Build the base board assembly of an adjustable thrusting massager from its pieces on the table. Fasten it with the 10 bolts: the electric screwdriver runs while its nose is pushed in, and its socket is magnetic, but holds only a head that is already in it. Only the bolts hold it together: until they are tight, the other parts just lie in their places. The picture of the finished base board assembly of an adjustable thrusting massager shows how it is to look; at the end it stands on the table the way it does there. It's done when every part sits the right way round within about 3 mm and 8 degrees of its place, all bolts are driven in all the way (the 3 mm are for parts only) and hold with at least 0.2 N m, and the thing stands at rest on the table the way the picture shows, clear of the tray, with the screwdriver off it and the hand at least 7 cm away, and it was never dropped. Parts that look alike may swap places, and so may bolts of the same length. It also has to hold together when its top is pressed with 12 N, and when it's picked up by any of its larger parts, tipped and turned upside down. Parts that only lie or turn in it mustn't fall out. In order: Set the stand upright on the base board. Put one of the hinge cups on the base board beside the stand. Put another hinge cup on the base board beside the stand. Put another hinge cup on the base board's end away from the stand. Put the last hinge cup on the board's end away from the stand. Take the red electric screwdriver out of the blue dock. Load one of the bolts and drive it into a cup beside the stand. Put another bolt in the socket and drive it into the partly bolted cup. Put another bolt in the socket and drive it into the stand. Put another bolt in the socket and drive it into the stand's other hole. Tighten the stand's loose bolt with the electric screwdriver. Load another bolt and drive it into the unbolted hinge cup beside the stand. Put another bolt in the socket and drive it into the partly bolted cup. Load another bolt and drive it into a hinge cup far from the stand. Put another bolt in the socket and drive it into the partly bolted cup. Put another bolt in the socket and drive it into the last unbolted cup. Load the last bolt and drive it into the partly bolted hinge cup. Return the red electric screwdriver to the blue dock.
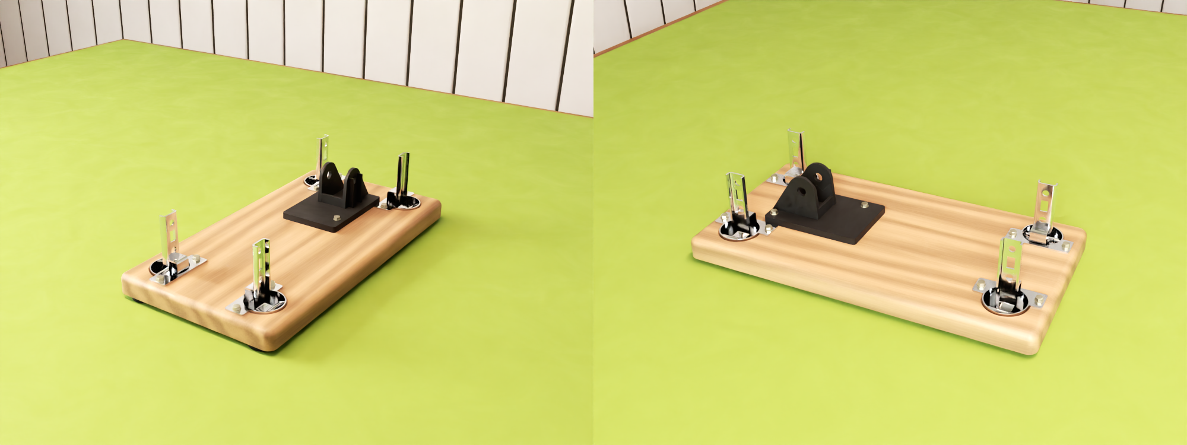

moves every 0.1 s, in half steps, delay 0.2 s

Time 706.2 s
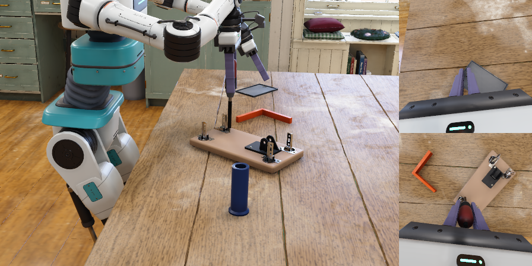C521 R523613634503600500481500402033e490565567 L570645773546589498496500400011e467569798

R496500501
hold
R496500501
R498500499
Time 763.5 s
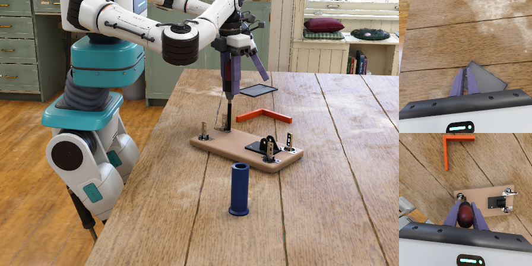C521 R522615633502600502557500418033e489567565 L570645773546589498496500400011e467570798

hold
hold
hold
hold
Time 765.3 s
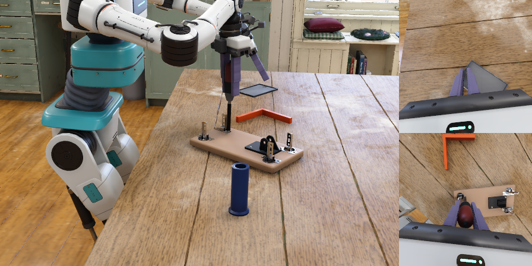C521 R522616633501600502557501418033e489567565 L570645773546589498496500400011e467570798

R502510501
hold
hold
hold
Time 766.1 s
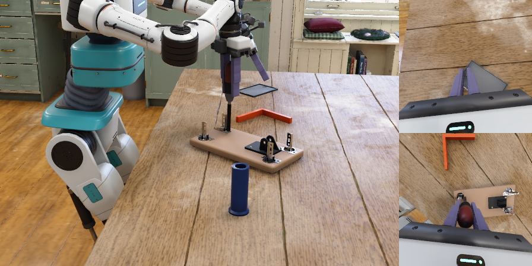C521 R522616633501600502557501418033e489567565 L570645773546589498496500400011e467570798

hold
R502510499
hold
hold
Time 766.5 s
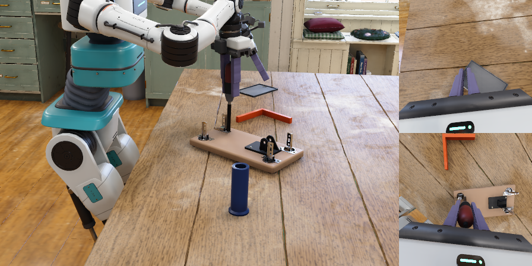C521 R522616633501600502557501418033e489567565 L570645773546589498496500400011e467570798

hold
R502510499
hold
hold
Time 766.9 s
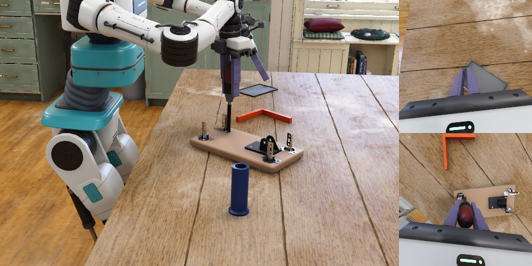C521 R522617633501600502557501418033e489568565 L570645773546589498496500400011e467570798

R502510501
hold
hold
R502510499
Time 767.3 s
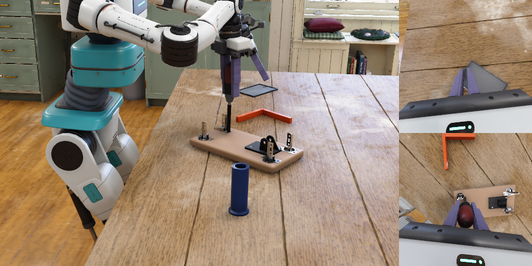C521 R522617633501600501557501418033e489568565 L570645773546589498496500400011e467570798

hold
hold
hold
hold
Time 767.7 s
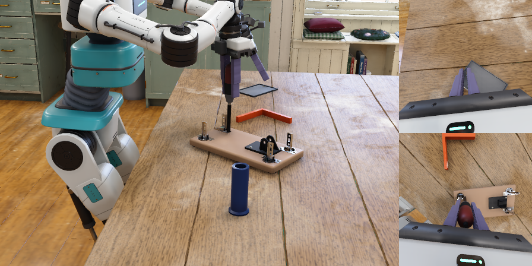C521 R522617633501600502557501418033e489568565 L570645773546589498496500400011e467570798

R502510499
hold
hold
R500510500
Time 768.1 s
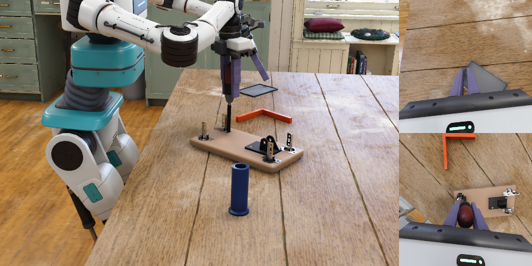C521 R522617633501600502558501418032e489568565 L570645773546589498496500400011e467570798

hold
hold
R502510499
hold
hold
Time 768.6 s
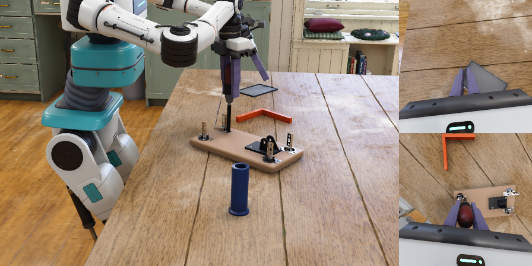C521 R522617633502600502557500418032e489568565 L570645773546589498496500400011e467570798

R500510500
hold
hold
hold
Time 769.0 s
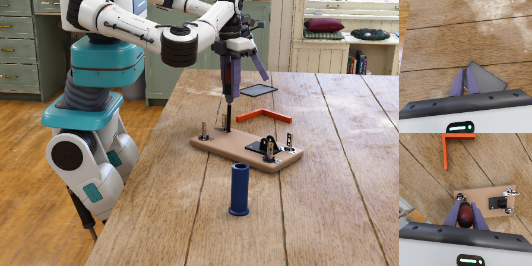C521 R522617633502600502557501418032e489568565 L570645773546589498496500400011e467570798

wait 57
R500504500 L500502500
R500466500e504478499 L500508500502494499500
R500432500e507440496 L500514500502490499500
R501442502 L499518498500486500500
R498478501 L500522500500484500500
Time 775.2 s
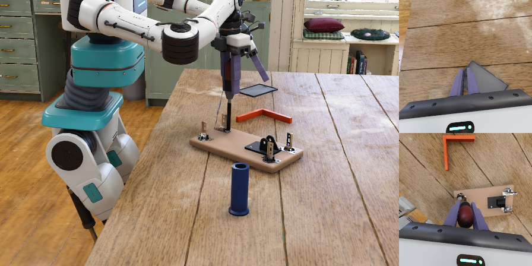C521 R523612633502600502557501418032e489566565 L570646773546589500499501400011e467570798

L500524500501490502500
L500516500500496500500
L498510501
L500506500
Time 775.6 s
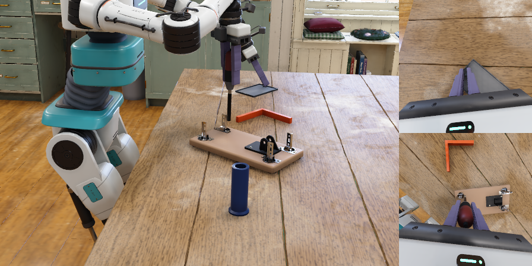C521 R522607633502600502557501418032e490560565 L570650773545589504508501400011e469572797

L500504500
hold
hold
L500500500501500502497
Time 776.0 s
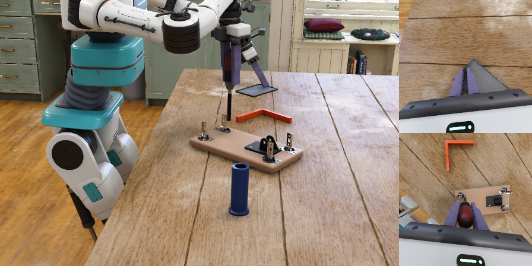C521 R522607633502600502557501418032e490560565 L570652773545589504508501400011e469573797

hold
hold
L500500500499500498504
L498500501500500500507
L494500502501500504500
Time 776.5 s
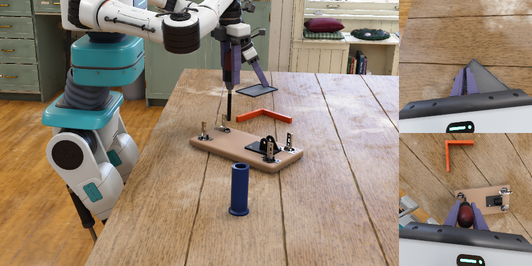C521 R522607633502600502557500418032e490560565 L570652773545589505508501400007e469573796

L492500500501500510500
L485502500499500519500
L483502498498500523500
L481504497497500528500
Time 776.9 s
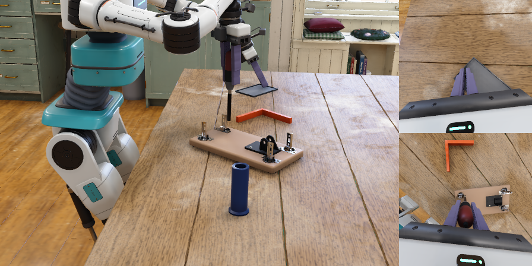C521 R522607633502600502557500418032e490560565 L568652773542591505508502400007e470573796

L481504499498498532500
L487506499498498533500
L493508498497500536500
L496508499498500532500
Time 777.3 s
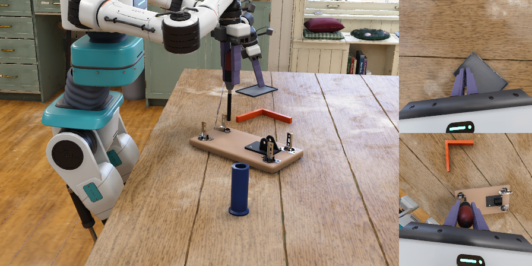C521 R522607633502600502557500418032e490560565 L564652773522598503508501400007e476574793

L498506499498500523515
L498504501499500513503
L501504502501500504500
L507502502502500501500
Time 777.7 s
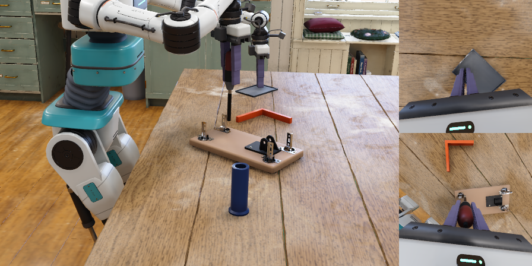C521 R522607633502600502557500418032e490560565 L563653772498600500508501400007e487576784

L508502500501500502500
L506506500
L504508501
L504508501500500500491
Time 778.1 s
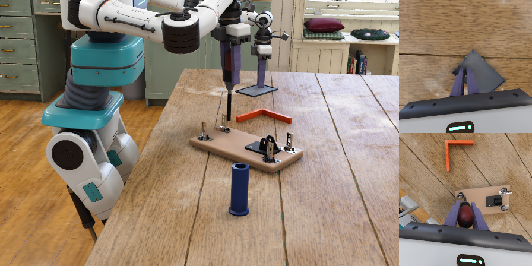C521 R522607633502600502557500418032e490560565 L564653772494600501508501400009e490576781

hold
hold
hold
hold
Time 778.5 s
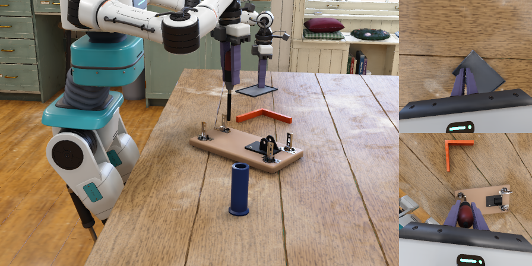C521 R522607633502600502557500418032e490560565 L564653772494600500508501400006e491576780

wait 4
L502508501501500498514
L502508501501500498503
L502508501500500500500
L502506501
L502500499
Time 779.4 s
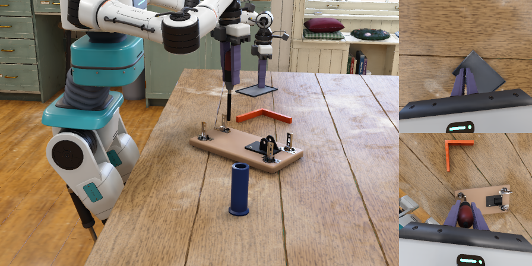C521 R522607633502600502557500418032e490560565 L564653772495600501508501400007e490576781

L504492501
L504482501
L506476500
L509476502
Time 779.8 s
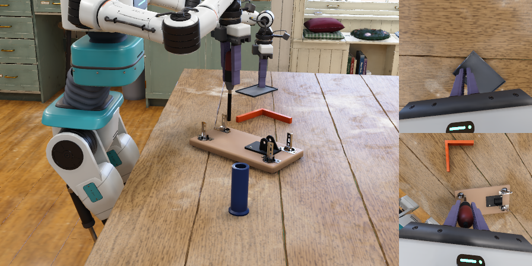C521 R522607633502600502557501418032e490560565 L565652773494600501508501400009e491576781

L509482502
L506490498
R500498500 L502496499
hold
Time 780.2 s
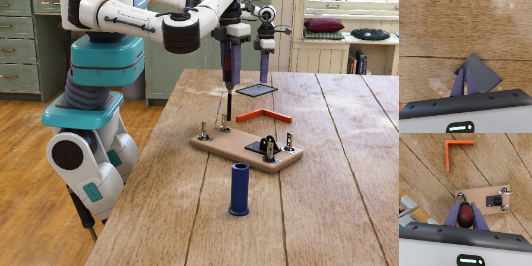C521 R522607633502600502557500418032e490560565 L566648773495600501508501400009e492574780

L500500500
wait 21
L498504499500502500500
L495510497500504500500
L493516498500506500500
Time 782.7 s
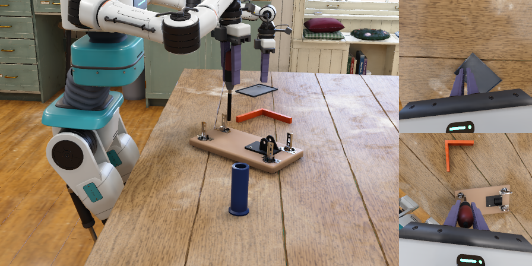C521 R522607633502600502557500418032e490560565 L567647773495600501508501400009e492574780

L495516497500506500500
L498514499
L500514500500502500500
L500512500
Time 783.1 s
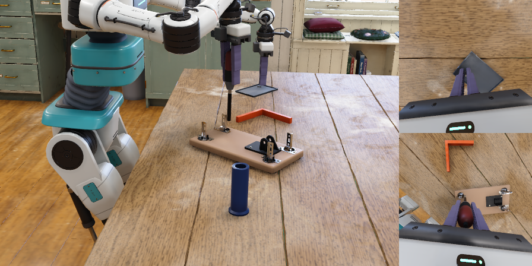C521 R522607633502600502557500418032e490560565 L566651772495600501504501400009e491575780

L500510500
L501506502
L501504502
hold
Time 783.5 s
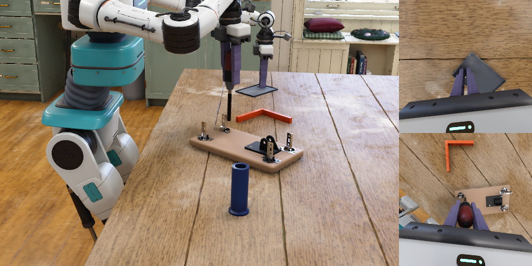C521 R522607633502600502557500418032e490560565 L566653772494600501503501400009e492576780

hold
L500502500500500500492
hold
hold
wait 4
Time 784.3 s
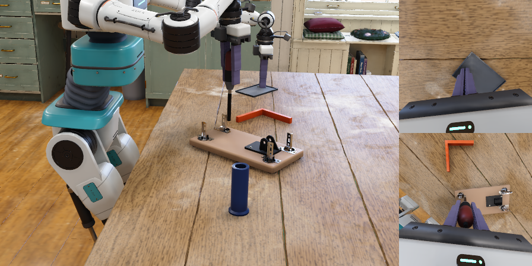C521 R522607633502600502557500418032e490560565 L566653772495600501503501400002e492576780

hold
hold
hold
hold
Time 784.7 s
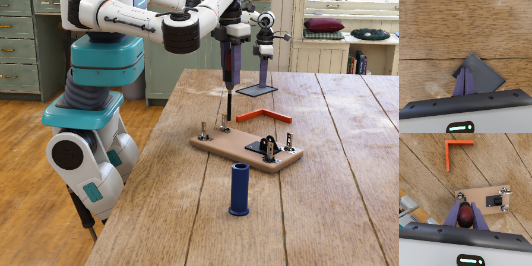C521 R522607633502600502557500418032e490560565 L566653772495600501503501400001e492576780

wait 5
R500490500 L498494501
R500478500e502482499 L498484499498498501500
R500464500e501460498 L492472486494494502500
R499452502500502500500e502450501 L484468469486488504500
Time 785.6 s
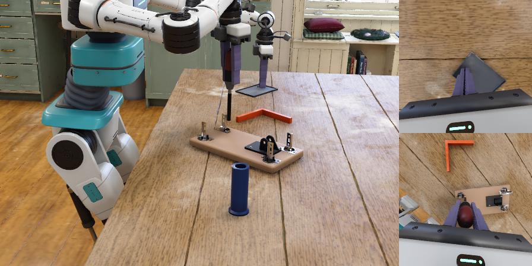C521 R522607633502600502557501418032e490559565 L565653772494600501503501400002e491576780

R496448518500510500500e507444513 L471472444475478508500e487500514
R495456534500518500500e515448527 L461482421466468513500
R493466560498532501500 L453488409461462516500
R491472585500544500500 L449484402458460519500
